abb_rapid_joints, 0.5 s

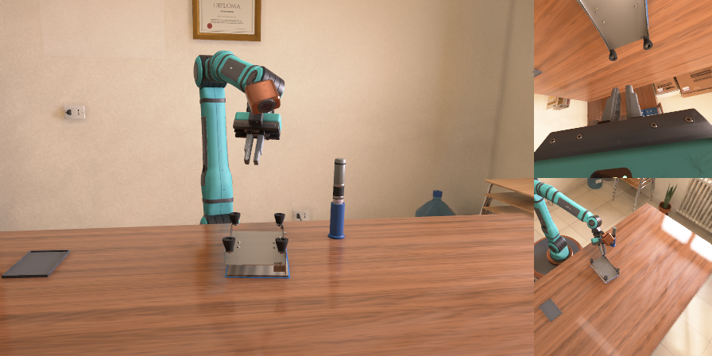R joints 15 -15 115 -29 46 44, 588 -221 250, 47 -49 -73, 71 70 -2, 11. Base. Camera 1427 -802 418, -78 58 -21, 59 80 2
MoveAbsJ [14.9,-15.2,115.1,-29.5,45.6,44.4], vmax, fine, tool0;
g_MoveTo 11.1;
Set_base [0.0,0.0,0.0];

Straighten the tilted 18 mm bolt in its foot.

MoveAbsJ [13.8,-3.5,101.7,-28.3,74.6,77.4], vmax, fine, tool0;
Set_base [0.0,0.2,0.0];
